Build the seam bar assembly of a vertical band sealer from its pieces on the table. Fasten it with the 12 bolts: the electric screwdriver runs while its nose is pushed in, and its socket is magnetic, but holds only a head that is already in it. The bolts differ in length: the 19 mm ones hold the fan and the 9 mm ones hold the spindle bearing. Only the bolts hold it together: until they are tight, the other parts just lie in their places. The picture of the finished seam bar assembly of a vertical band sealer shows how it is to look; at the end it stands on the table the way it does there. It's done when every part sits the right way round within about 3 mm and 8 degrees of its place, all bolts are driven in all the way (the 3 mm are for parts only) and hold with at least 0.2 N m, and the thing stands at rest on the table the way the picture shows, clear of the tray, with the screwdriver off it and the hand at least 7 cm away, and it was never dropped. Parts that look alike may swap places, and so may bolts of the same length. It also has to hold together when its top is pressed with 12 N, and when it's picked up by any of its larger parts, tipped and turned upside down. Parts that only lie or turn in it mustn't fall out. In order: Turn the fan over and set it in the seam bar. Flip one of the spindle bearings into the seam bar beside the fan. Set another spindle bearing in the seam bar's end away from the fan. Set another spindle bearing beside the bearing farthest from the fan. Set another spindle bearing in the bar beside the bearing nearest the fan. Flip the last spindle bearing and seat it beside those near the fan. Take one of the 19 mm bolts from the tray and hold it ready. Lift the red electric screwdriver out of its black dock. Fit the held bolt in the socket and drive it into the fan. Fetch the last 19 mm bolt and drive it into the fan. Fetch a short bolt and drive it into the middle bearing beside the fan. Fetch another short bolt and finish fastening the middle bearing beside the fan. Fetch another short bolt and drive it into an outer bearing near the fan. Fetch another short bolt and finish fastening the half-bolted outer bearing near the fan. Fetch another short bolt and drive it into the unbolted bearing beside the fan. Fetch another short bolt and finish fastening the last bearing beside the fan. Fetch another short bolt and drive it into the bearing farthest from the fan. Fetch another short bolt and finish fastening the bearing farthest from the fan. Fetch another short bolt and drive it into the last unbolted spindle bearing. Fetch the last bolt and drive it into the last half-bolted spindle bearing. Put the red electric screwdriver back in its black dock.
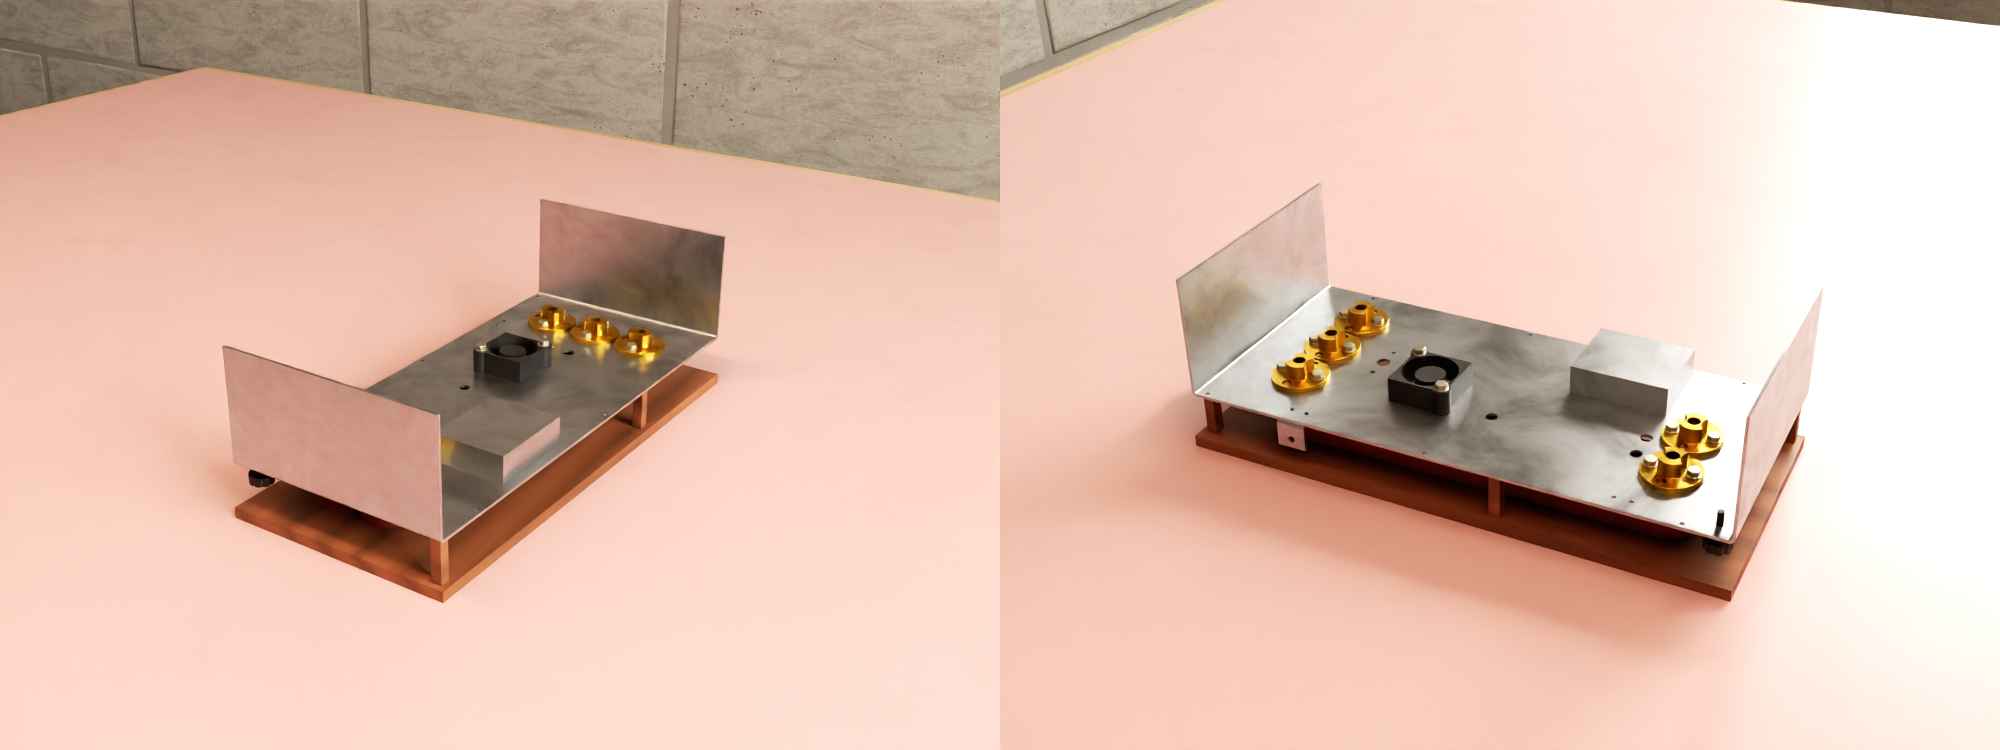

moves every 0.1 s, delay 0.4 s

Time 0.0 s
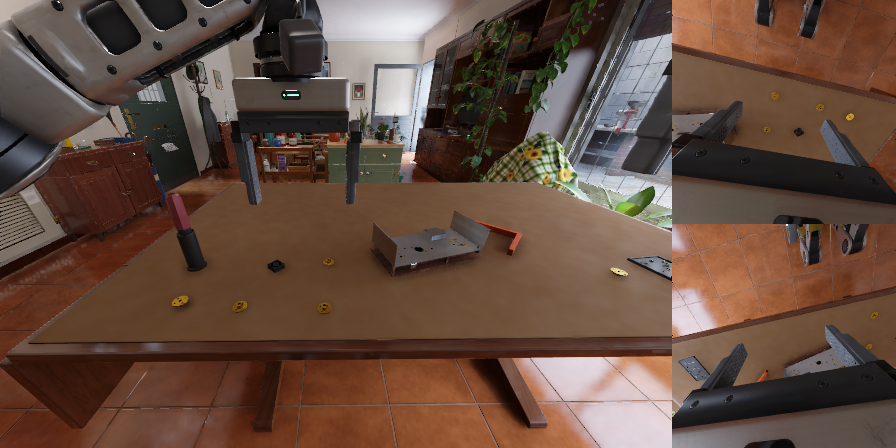C528 R583512299500600500400500499110e610486239 L490526316500600500400500499110e430503293 E499527

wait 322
R500498500 L500498500
R500492500e500492500 L500492500e500492500
R500485500e500484500 L500484500e500484500
R500478500e501477500 L500478500e499478500
R500474500e501473500 L500475500e499474500
R500470500e501469500 L500471500e499469501
R500468500e502466500 L500468500e499467501
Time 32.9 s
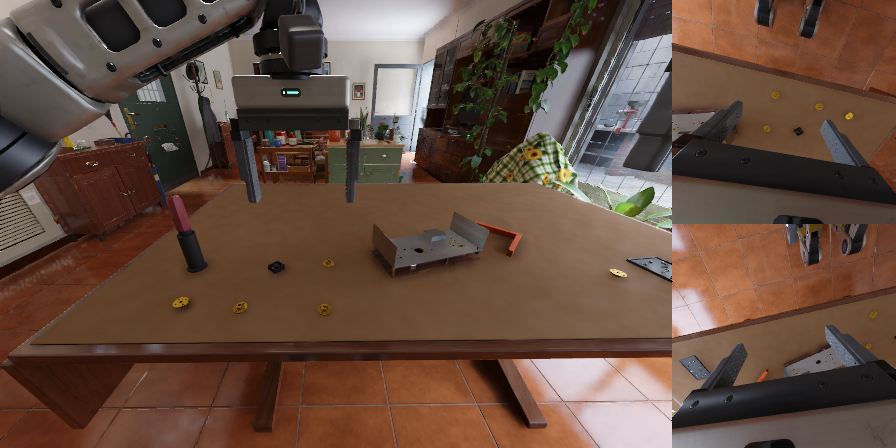C528 R581515302500600499400500499110e609491242 L488529319500600500400500499110e428508296 E499527

R500467500e504464500 L500466500e499466503
R500469500e507463500 L500468500e498466505
R500472500e509464500 L501471500e496468506
R500476500e510466500 L501476500e495472508
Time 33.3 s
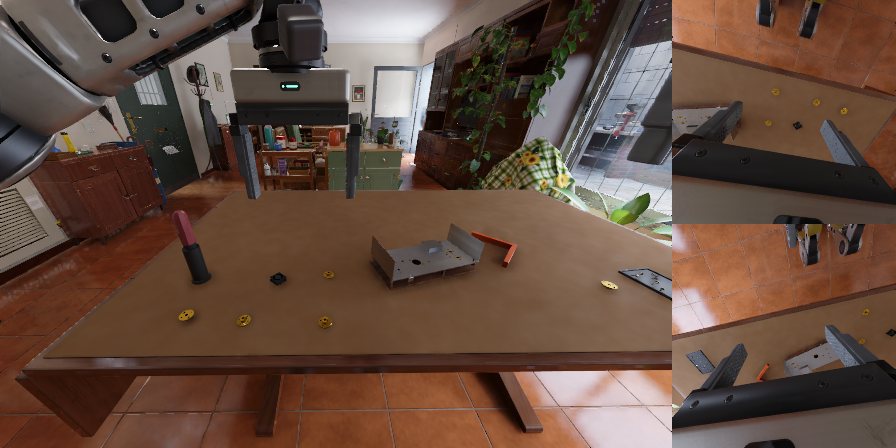C528 R582508299500600500400500500110e607485239 L489522318500600500400500500110e429502294 E499527

R500482500e511471500 L500482500e495477509
R500489500e512478501 L500489500e494484509
Re510487501 Le495492508
hold
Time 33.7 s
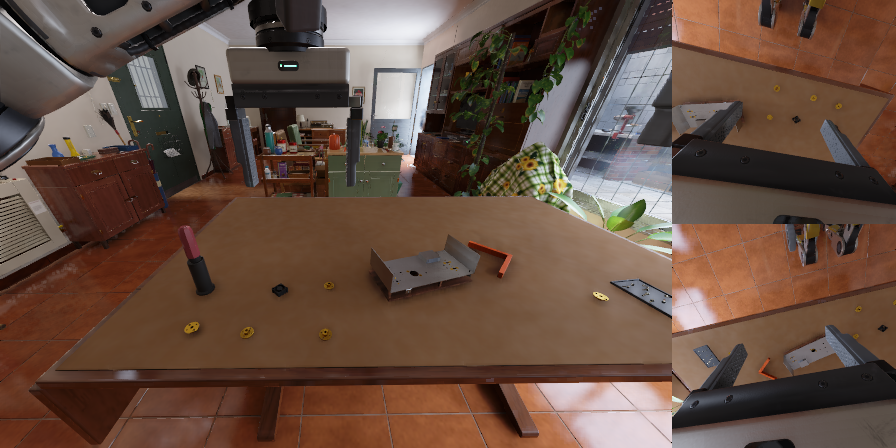C528 R582508297500600500400500499110e607485237 L489522315500600500400500499110e431500289 E499527

hold
R500499500
hold
L500499500
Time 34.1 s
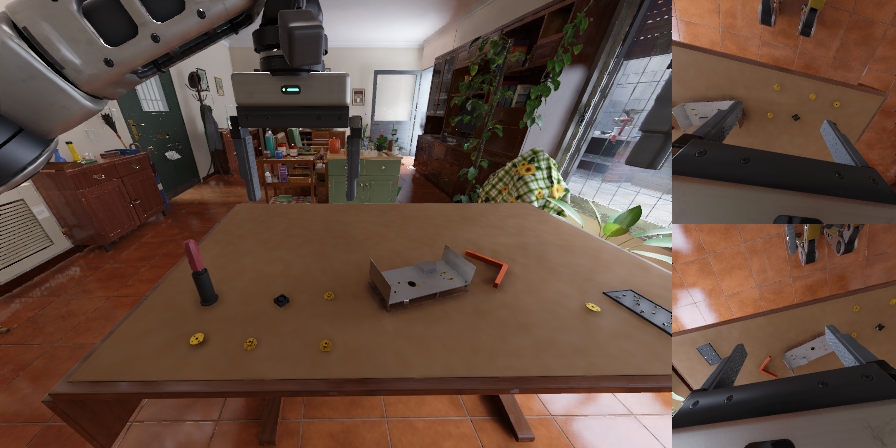C526 R581511301500600499400500498110e609486242 L488526318500600500400500498110e428503294 E499527

hold
hold
hold
hold
hold
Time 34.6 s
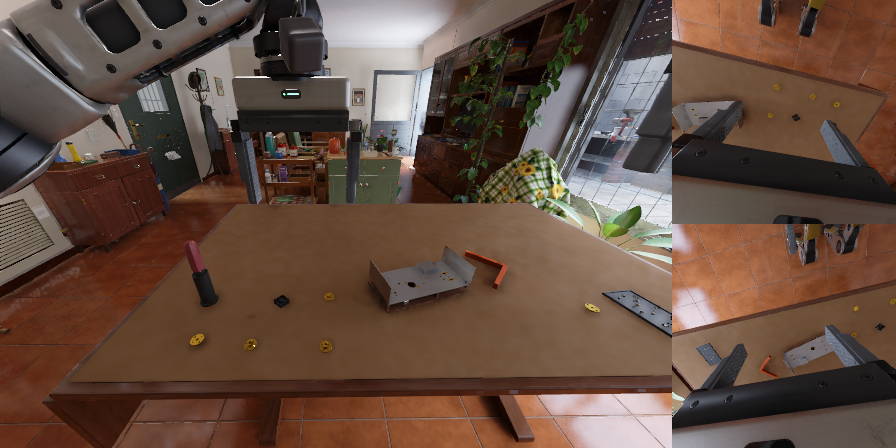C526 R581512301500600500400500498110e609486242 L488526318500600500400500498110e428504294 E499527

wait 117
B503500500
B512500500
B527500500
B542500500
B552500501
B555500501
B552500500
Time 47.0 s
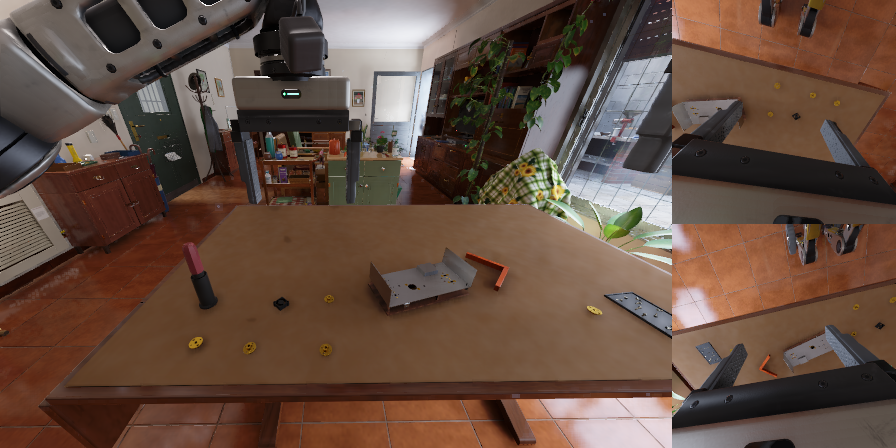C526 R581512303500600500400500498110e609486242 L488526320500600500400500498110e428504295 E499527

B543500500
B530500500
B514500500
hold
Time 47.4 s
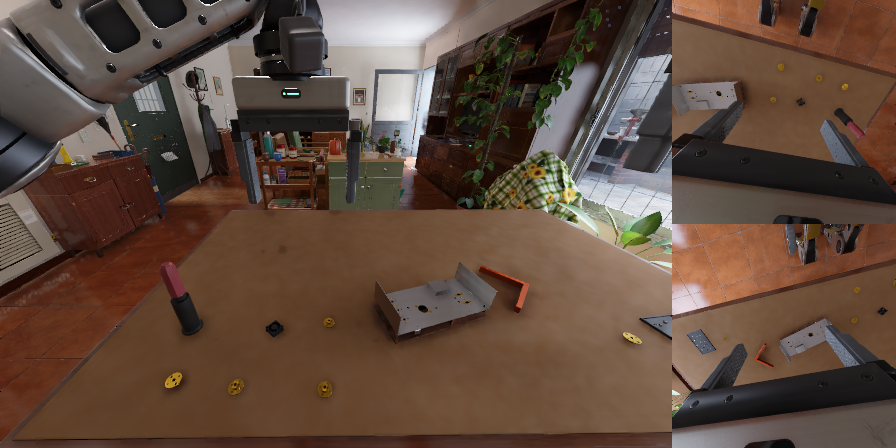C528 R580514299500600499400500499110e608489236 L488529316500600500400500499110e427506290 E499527

hold
hold
hold
hold
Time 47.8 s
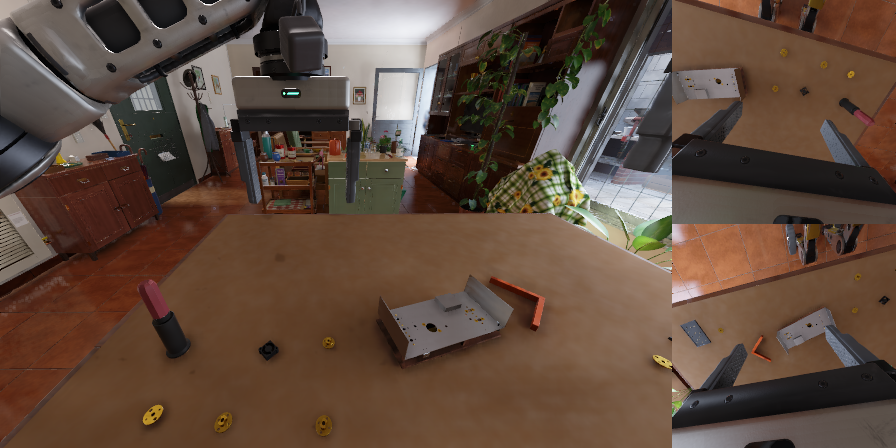C528 R582510300500600499400500499110e609484239 L489525317500600500400500499110e429502294 E499528

hold
hold
hold
hold
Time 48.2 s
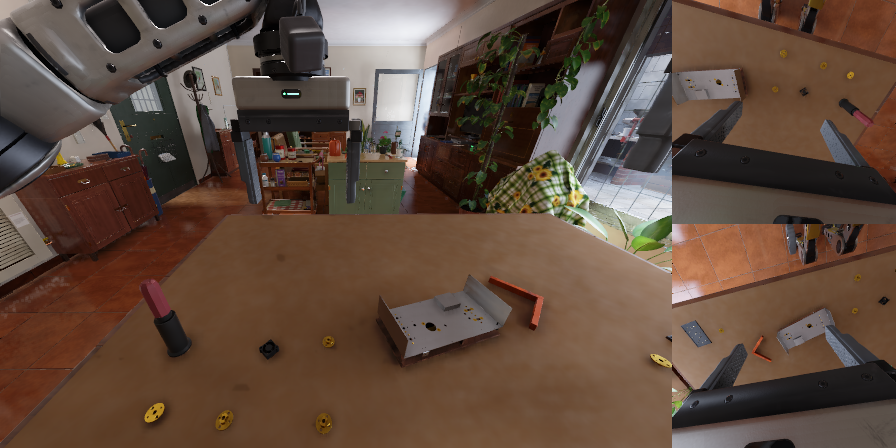C528 R582513298500600500400500499110e609488239 L489528316500600500400500499110e429505293 E499527

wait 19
L500501500500500500460
L498503501500498500460
L496507502500495500469e493497497
L492515503500490500500e486494493
L489524504500485500500e481493491
L487535505500480500500e479496491
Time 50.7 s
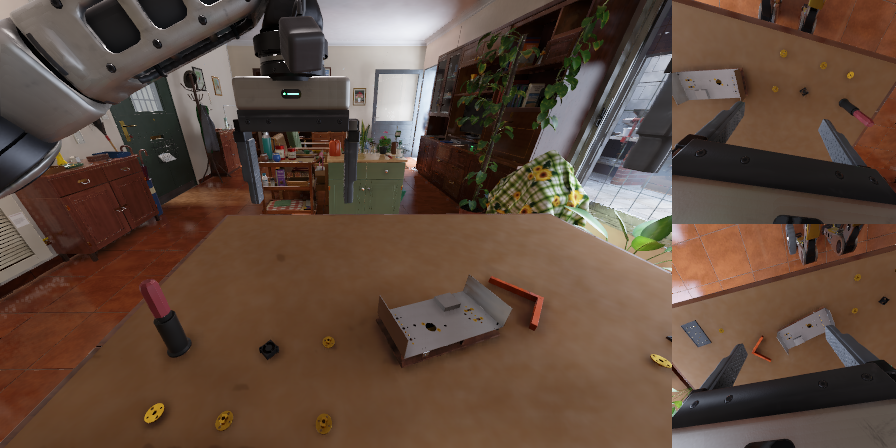C528 R582513298500600500400500499110e609488239 L489528316500600500400500499089e429505293 E499527

L486542506500477500500
L485546507500475500500
L486547507500474499500e482516500
L486546507500474499500
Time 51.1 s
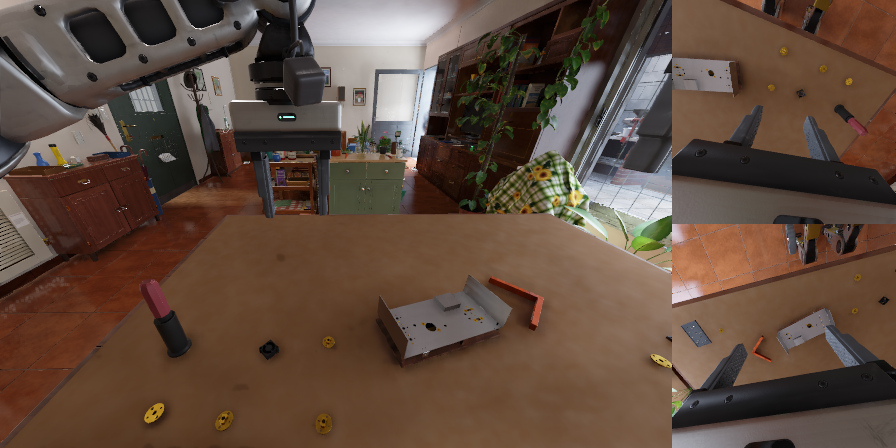C528 R582513298500600500400500499110e609488239 L486534317500600500401500485058e423504290 E499527

L485544508500475500500
L484545508500475500500
L484547509500474500500
L484547509500474500500
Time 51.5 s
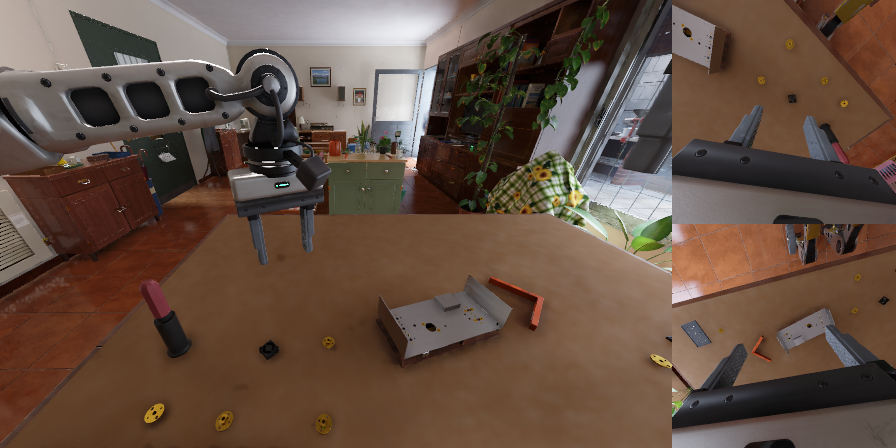C528 R582514298500600500400500499110e609488239 L480554320500600500413500450058e415508289 E499527

L485547508500475500500
L487548507501475500500
L488548507501475500500
L488546507500475500500
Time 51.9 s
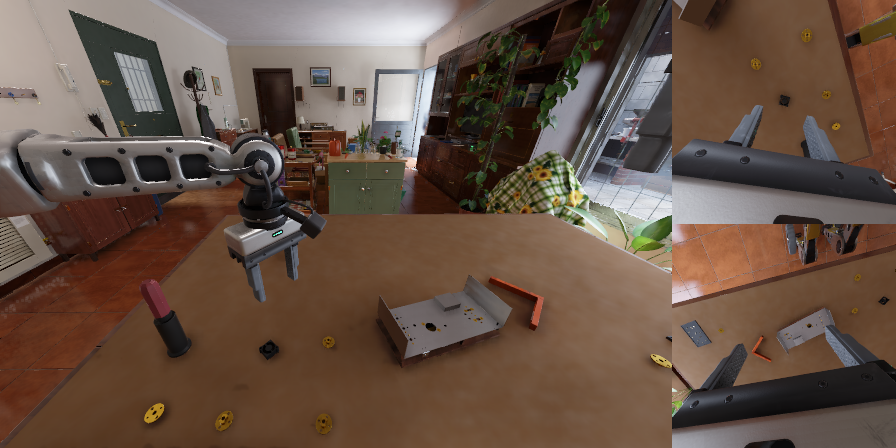C528 R582513298500600500400500499110e609488239 L473574324500600500439500421058e409516290 E499527

L487545507500477500500
L489540505500481500500
L492533503500486500500
L495524502501492500500
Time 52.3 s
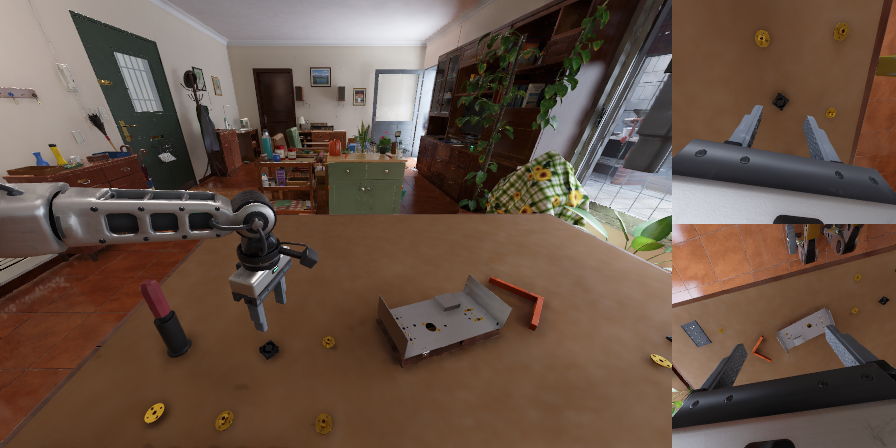C528 R582513298500600500400500499110e609488239 L467595327500600500473500404058e406526291 E499527

L497516501501496500500
L499507500
L500502500
hold
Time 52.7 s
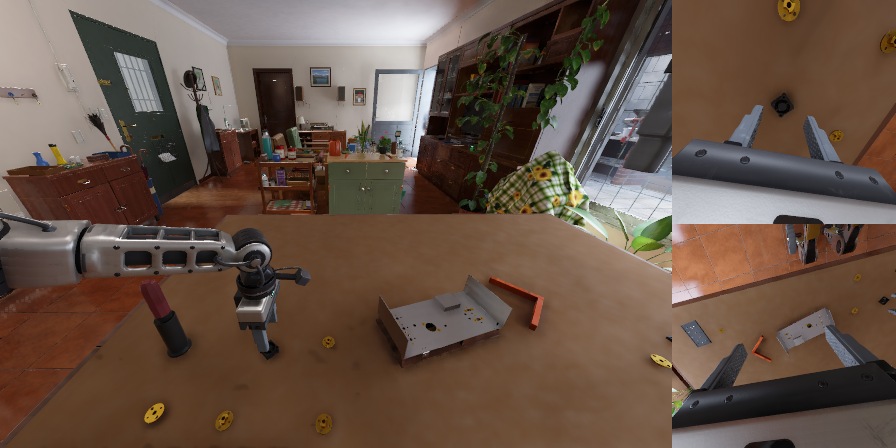C528 R582513298500600500400500499110e609488239 L463612329500600500501500400058e406534291 E499527

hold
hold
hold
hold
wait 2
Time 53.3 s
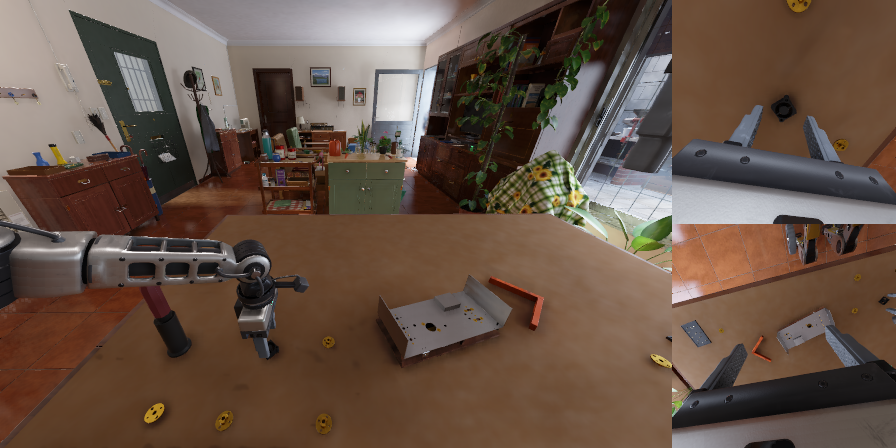C528 R582513298500600500400500499110e609488239 L462616329500600500505500400058e405536291 E499527

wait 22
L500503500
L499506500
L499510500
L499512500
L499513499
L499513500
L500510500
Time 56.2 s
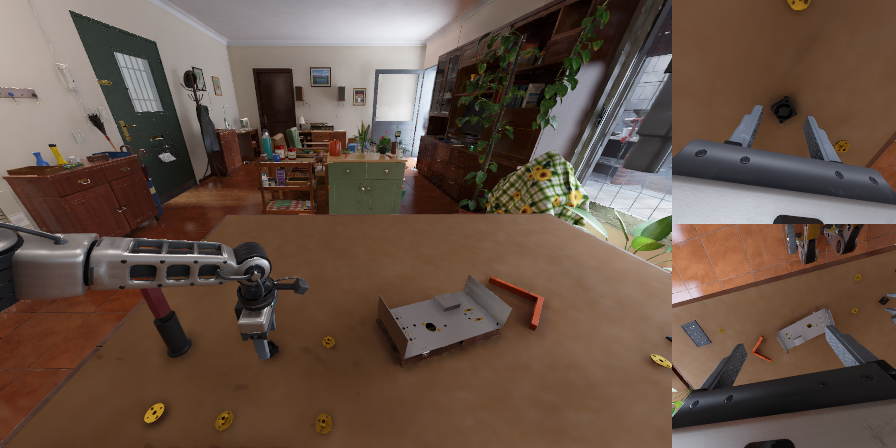C528 R582513298500600500400500499110e609488239 L462618329500600500505500400058e406537292 E499527

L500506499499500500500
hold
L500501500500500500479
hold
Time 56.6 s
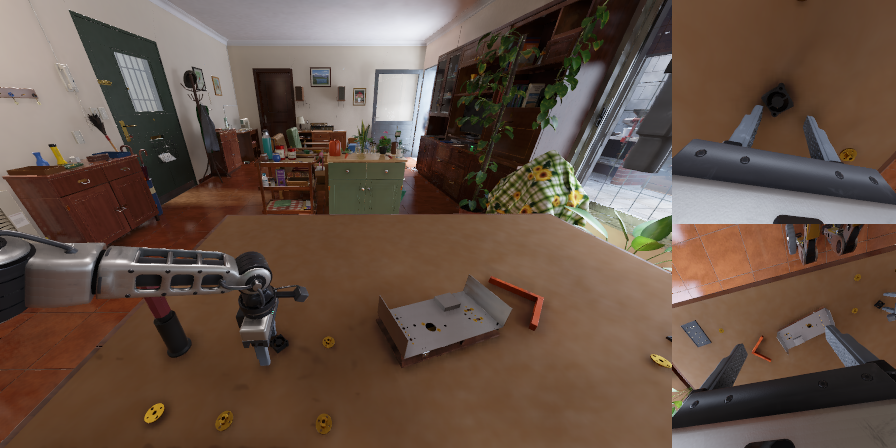C528 R582513298500600500400500499110e609488239 L461624329500600500505500400058e406540292 E499527

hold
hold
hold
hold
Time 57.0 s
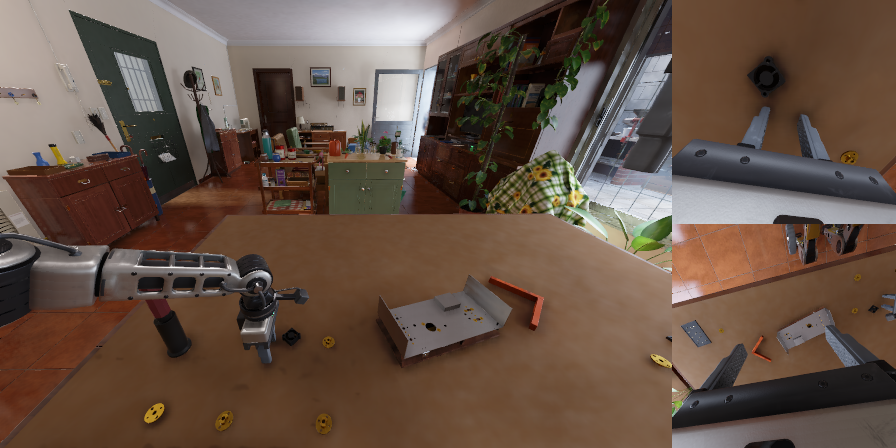C528 R582513298500600500400500499110e609488239 L461625329500600500505500400037e407541292 E499527

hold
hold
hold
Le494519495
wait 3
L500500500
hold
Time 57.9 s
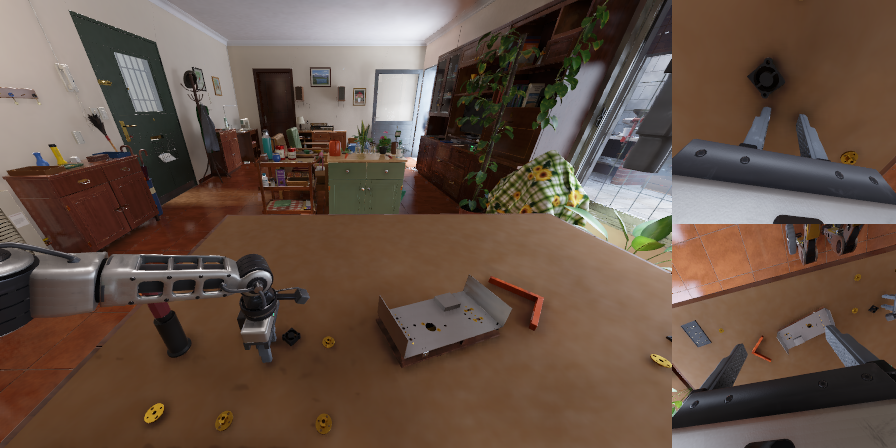C528 R582514298500600500400500499110e609488239 L461625329500600500505500400037e406544291 E499527

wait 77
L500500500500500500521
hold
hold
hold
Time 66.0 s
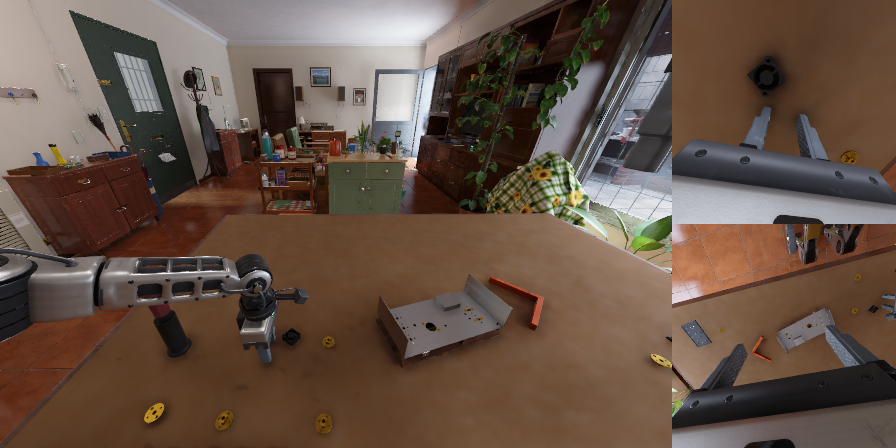C528 R582513298500600500400500499110e609488239 L461624329500600500505500400037e405545291 E499527

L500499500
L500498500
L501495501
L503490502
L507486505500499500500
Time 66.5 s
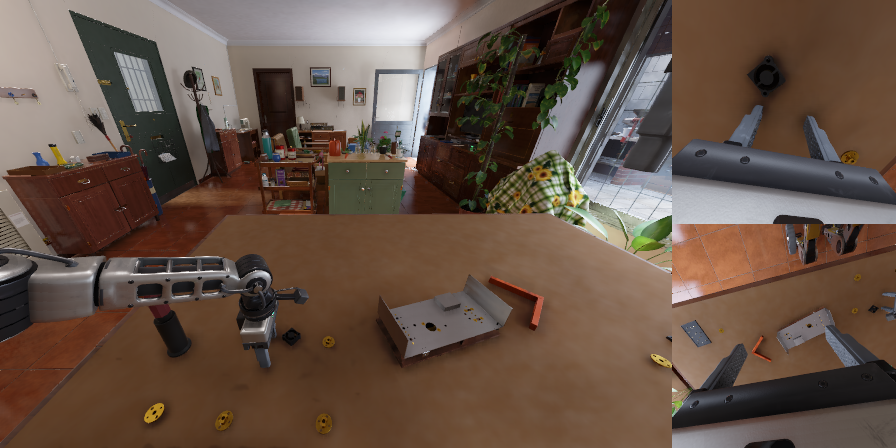C528 R582513298500600500400500499110e609488239 L461624329500600500505500400058e405545291 E499527

L512485509500498500500
L517487513500497500500
L520491514500497500500
L519496514500498500500
